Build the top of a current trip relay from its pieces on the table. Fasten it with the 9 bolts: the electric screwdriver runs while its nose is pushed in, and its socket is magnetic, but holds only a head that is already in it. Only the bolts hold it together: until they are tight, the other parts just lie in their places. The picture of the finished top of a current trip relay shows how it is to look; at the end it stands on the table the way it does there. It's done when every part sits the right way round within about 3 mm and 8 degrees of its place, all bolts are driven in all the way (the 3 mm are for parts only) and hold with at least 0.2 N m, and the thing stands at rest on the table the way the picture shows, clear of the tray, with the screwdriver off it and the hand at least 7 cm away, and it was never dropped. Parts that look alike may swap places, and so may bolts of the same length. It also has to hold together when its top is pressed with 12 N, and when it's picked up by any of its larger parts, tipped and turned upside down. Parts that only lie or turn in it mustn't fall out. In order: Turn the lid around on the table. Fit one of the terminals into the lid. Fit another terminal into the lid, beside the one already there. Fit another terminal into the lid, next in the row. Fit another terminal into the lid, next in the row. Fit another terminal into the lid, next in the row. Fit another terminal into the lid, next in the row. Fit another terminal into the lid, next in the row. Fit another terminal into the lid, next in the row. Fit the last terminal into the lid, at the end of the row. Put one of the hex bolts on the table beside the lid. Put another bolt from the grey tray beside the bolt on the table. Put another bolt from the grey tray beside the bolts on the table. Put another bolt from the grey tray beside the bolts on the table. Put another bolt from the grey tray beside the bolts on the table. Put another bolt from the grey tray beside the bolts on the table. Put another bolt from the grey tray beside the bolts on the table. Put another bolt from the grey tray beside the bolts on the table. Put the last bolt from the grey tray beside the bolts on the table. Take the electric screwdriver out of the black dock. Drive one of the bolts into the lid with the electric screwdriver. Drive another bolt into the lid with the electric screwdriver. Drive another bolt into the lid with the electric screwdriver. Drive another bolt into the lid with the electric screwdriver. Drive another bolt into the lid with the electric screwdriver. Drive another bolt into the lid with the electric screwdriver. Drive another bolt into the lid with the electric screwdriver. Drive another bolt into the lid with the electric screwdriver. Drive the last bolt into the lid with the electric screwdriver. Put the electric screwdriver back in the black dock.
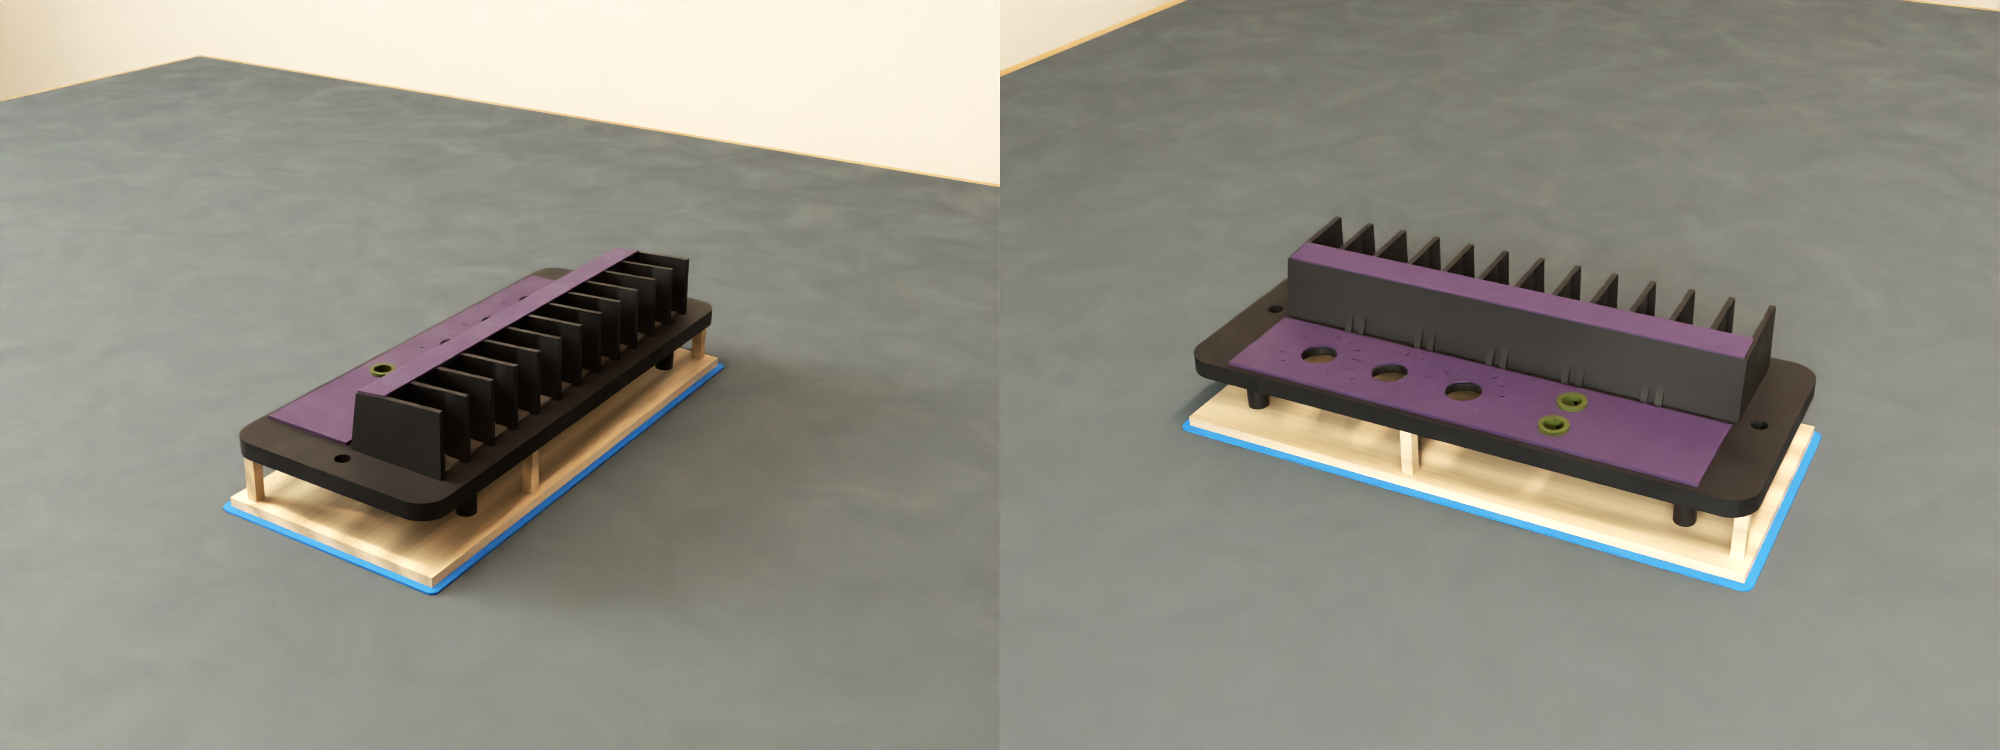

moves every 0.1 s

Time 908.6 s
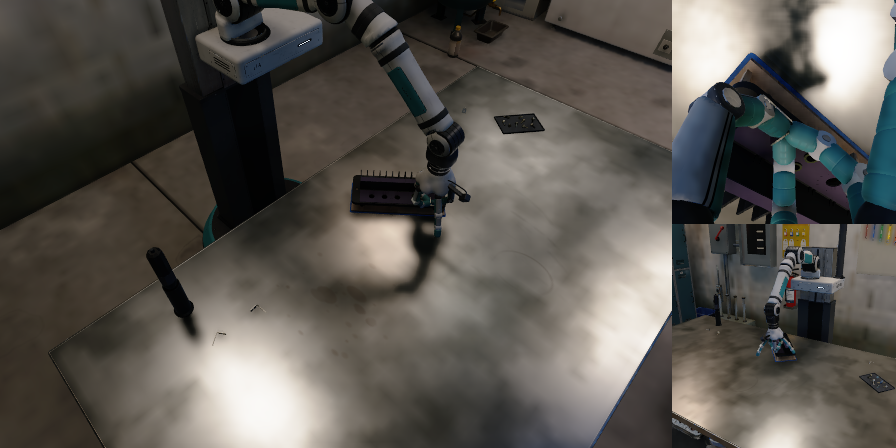C549 R565731468501600508403499524000t500493632i602467638m505506632r495507633l399467638e501605511

hold
hold
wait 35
Rr501498499
Rt500501500r500499500
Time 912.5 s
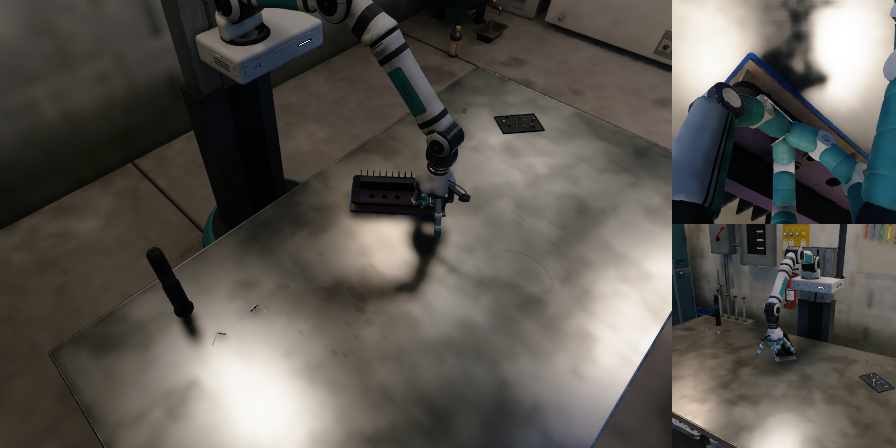C549 R565731468501600508403499524000t500493632i602467638m505506632r495507633l399467638e501605511

Rt500499500m500501500r500501500
hold
Rm501501500r499501500
Rt500499500m501501500r499501500
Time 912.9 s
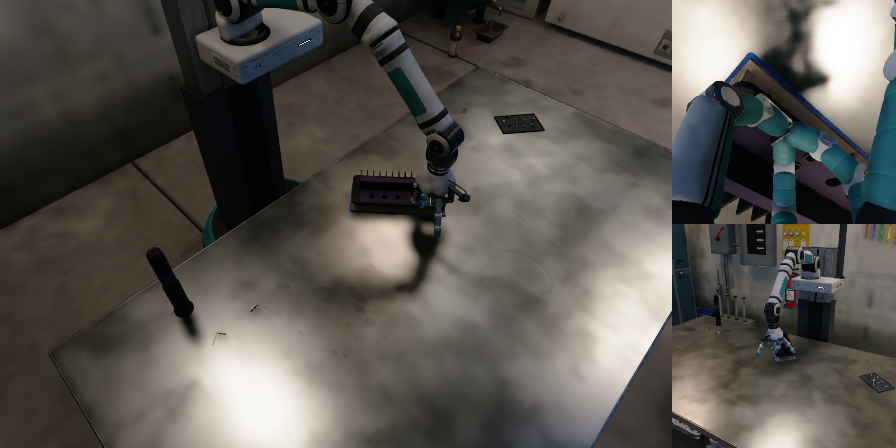C549 R565732468501600508403499524002t500492633i602467638m506507633r494508633l399467638e501605511

Rt500497500m502502500r498502500
Rt500496500m502502500
Ri502499499m501502500l498499499
Ri506498495l493498495
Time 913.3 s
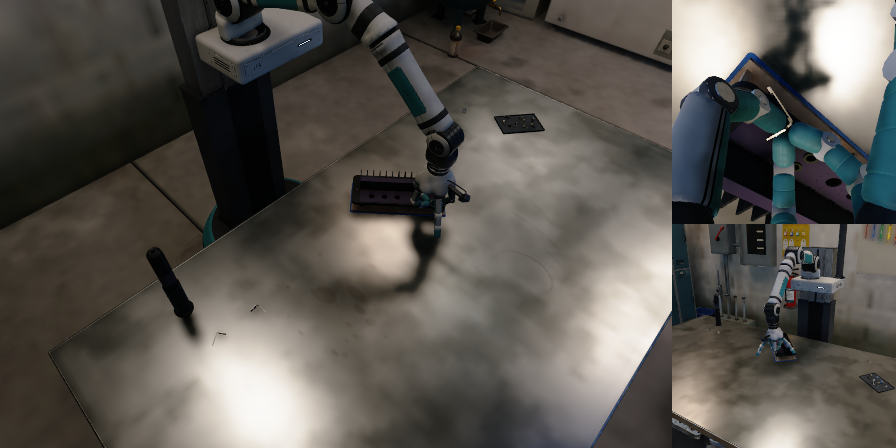C549 R565732468501600508403499524008t500488633i603466637m507509632r493510633l398466637e501605511

Ri508498494l492498494
Rt500496500i508498493m502504500r498503500l492498494
Rt500495500i506498495m503505500r497504499l494498495
hold
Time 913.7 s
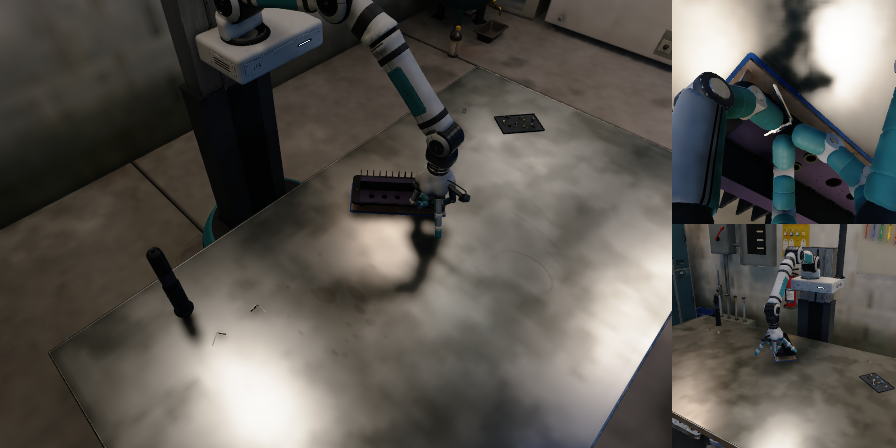C549 R565732468501600508403499524015t500484633i611464631m509512632r491512632l388464630e501605511

Ri502499498
Rl499500498
Rt500499500
Rt500496500m502503500r498503500l497499497
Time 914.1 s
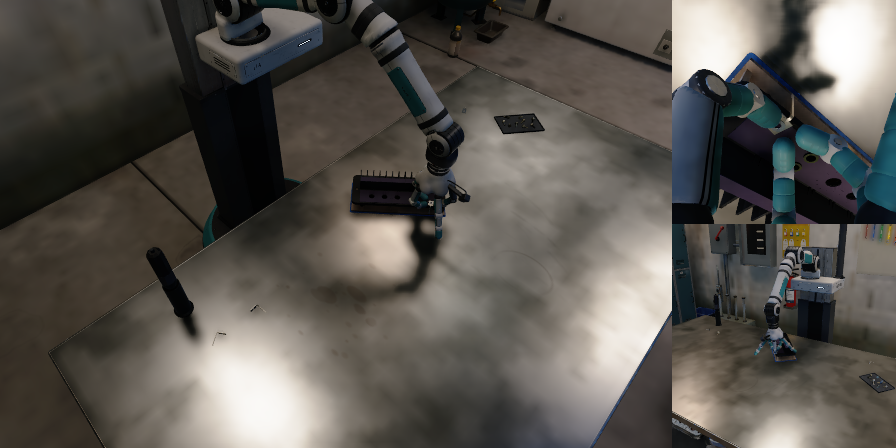C549 R565732468501600508403499524019t500482633i612463629m510514633r490514632l390464632e501605511

Rt500495500m503504500r497504500
R498498501
hold
hold
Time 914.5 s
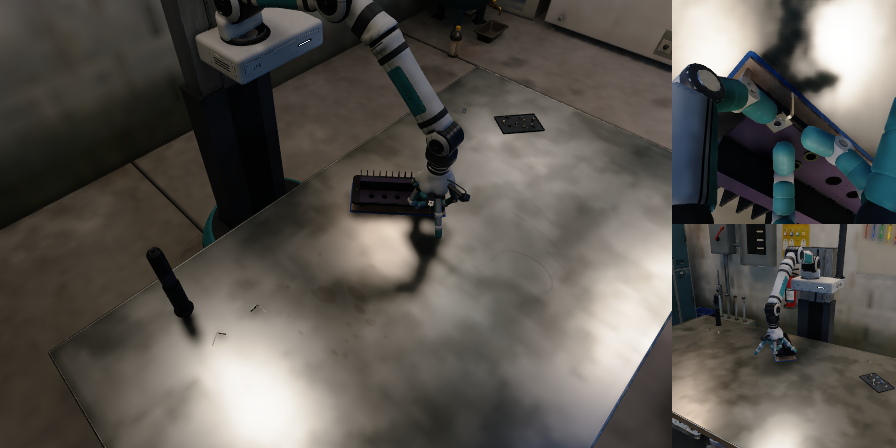C549 R565731468501600508403499524028t500478633i612463629m513518633r487518632l388464630e501604511

hold
Rt500497500m502503500r498503500
hold
R499499500t500497500
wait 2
R499498500
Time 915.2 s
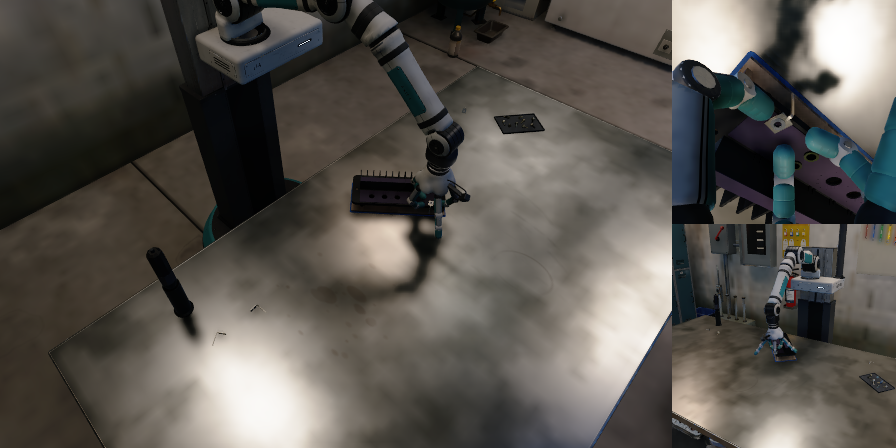C549 R565731468501600508403499524035t500475633i612463629m515521633r485521632l388464630e501604511

R499494500
R499489500
R498485500
R498482499
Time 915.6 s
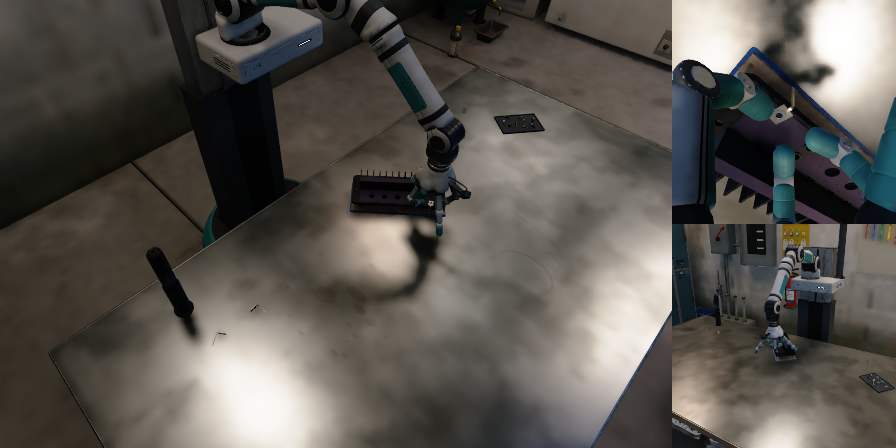C549 R565729468501600508403499524035t500474633i612463629m515521633r485521632l388464630e500602511

R498484499500485499500
R499489499500463497500
R499494500500450496500
R499497500499447496500
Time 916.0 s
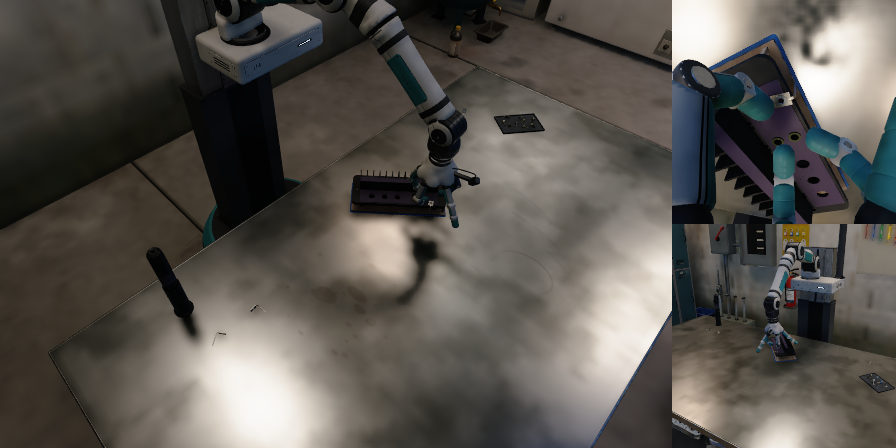C549 R565723467501600508401502490035t500474633i612463629m515521633r485521632l388464630e500599512

R499498500499447496500
R499498500500448495500
R499499500500448495500
R499499500500447495500
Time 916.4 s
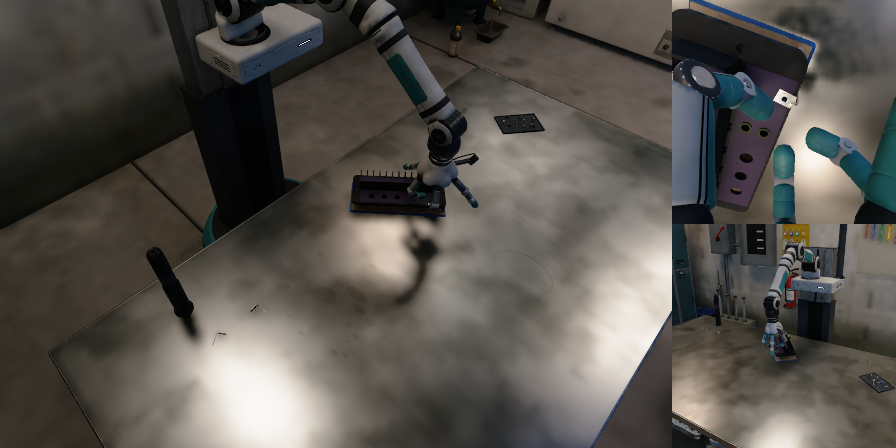C549 R565723468501600508444508417035t500474633i612463629m515521633r485521632l388463630e499598512

R499498500500447495500
R498498500500448495500
R497498500500448495500
R498498500499447495500
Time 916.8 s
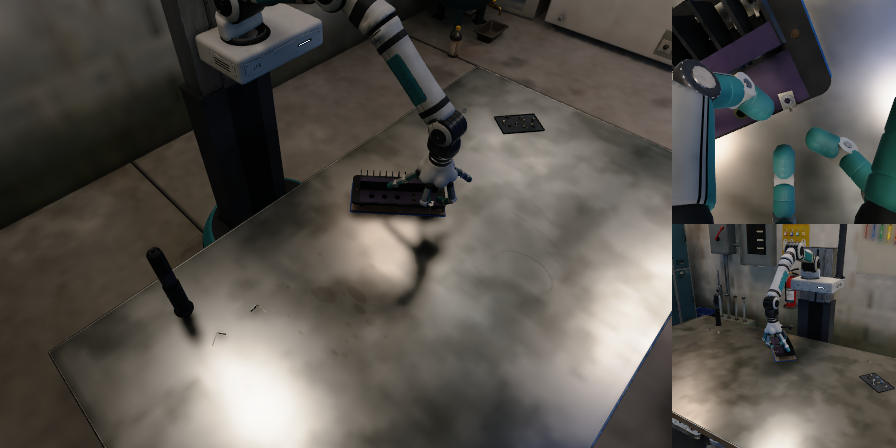C549 R565723468501600510519509402035t500474633i612463629m515521633r485521632l388463630e499598511

R499498500499447495500
R499499501500448495500
R499499500500448495500
R499499500499448494500
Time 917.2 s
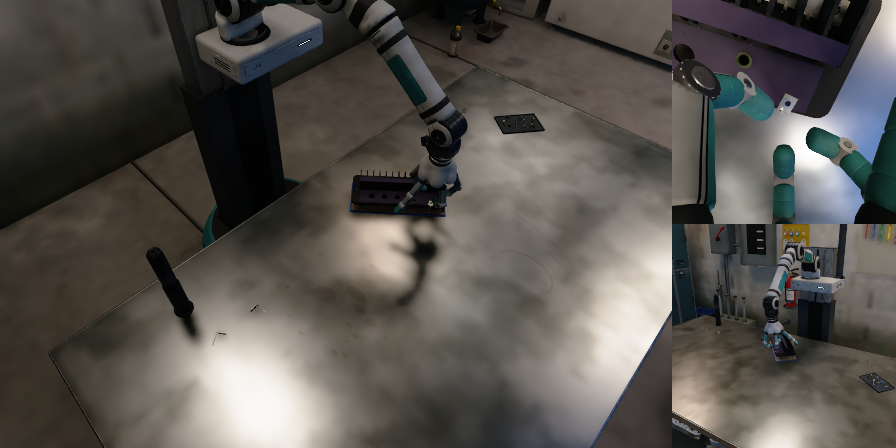C549 R565722468501599510576506436035t500474633i612463629m515521633r485521632l388463630e499599511

R499498500499447494500
R499498500500447494500
R499499499500448494500
R499499499499448494500
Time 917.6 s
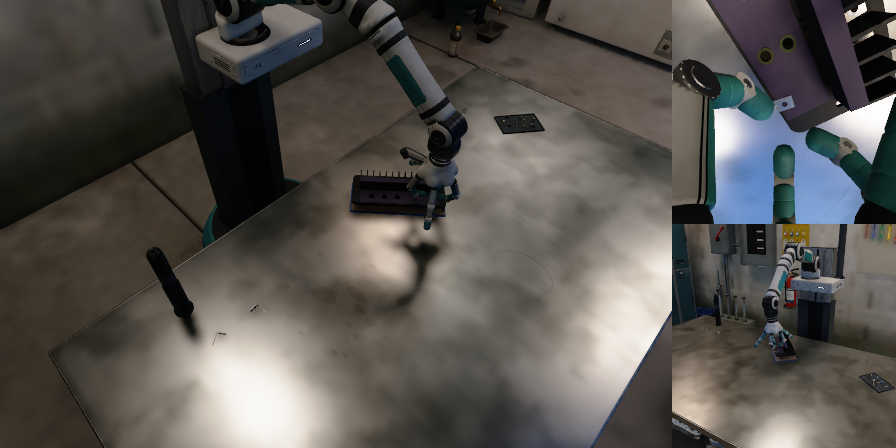C549 R565722467502599511598496517035t500474633i612463629m515521633r485521632l388463630e499599511

R499499500499448494500
R499498501499448493500
R499499500499452494500
R499499499499459495500
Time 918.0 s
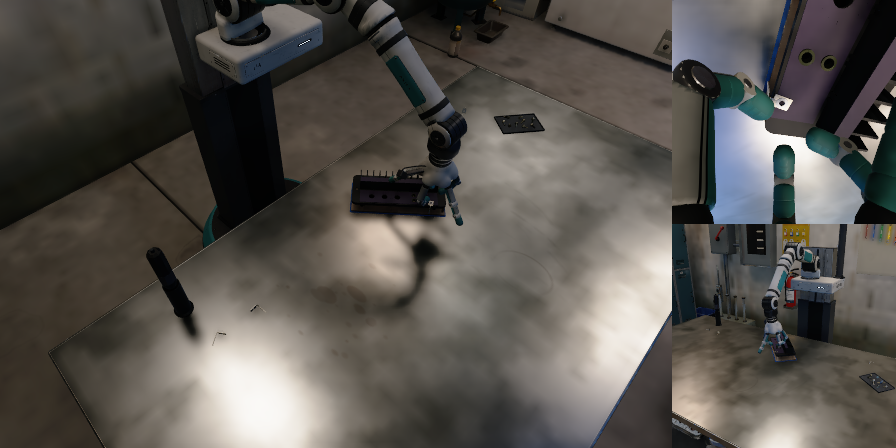C549 R565722467502599512560489579035t500474633i612463629m515521633r485521632l388463630e499599511

R499500500499465496500
R499499500500467496500
R501501500500475497500
R504504500500488498500
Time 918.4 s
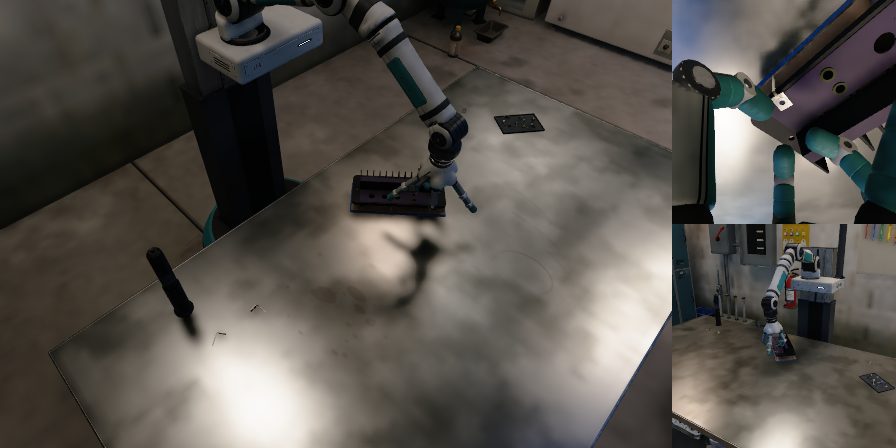C549 R566723467502599513517487598035t500474633i612463629m515521633r485521632l388463630e499600510

R505505500
R504504500
R501503500
R500500500
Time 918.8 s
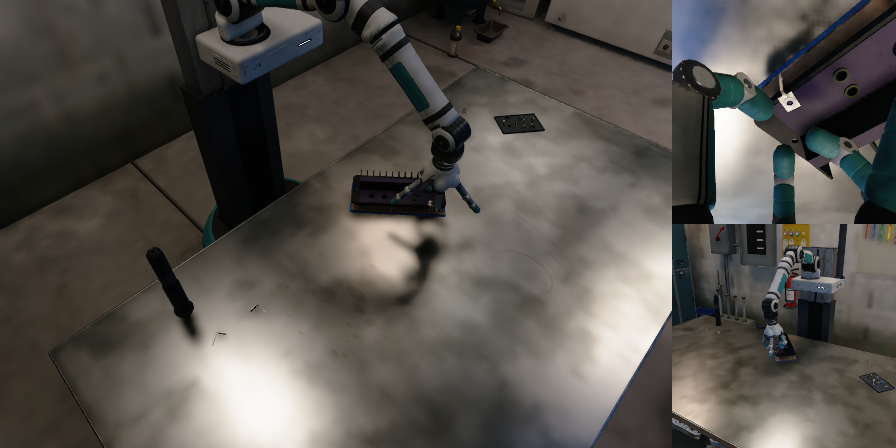C549 R568725467502599513514487598035t500474633i612463629m515521633r485521632l388463630e500603510

hold
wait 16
Rt500502500m499499500r501499500l499500499
R497502500500502500500r500499500
R496506501500504500500t500504498i498501502m498497498r502498499l500501500
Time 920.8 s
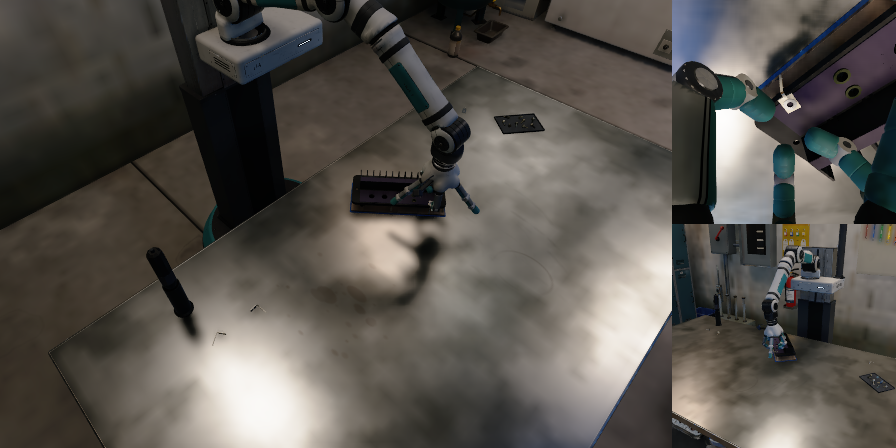C549 R568726467502599513516487598033t500476633i612463629m514520633r485520632l389464631e500604510

R494510501500506500500t500506496i495502505m497495497r503496497l502501502
R494512501501507500500t500508495i494502505m496494496r504494496l505502504
R496511501501505500500t500506497i494502505r503495497l506502505
R498508501500503500500t500496503i504499496m501502502r499502502l496498496
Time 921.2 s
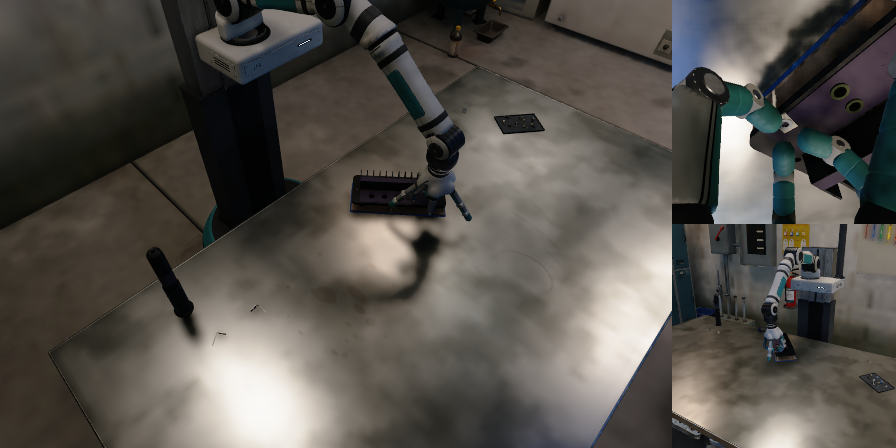C549 R566731468503599513524486596019t500484628i606465635m511515629r489515629l395466636e500606509

R499505501l493497494
R499504501
R499502500
Rm501502501r499500501
